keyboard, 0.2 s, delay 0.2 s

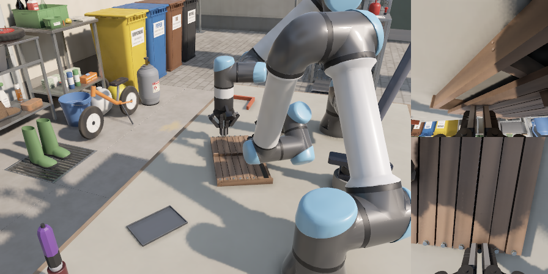R 64 638 1259, 1 100 -1, -98 1 -18, 5. L 168 643 1176, -45 68 58, -79 0 -62, 8. Camera 1454, -1 47 88, 100 2 0

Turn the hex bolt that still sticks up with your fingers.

R> x5
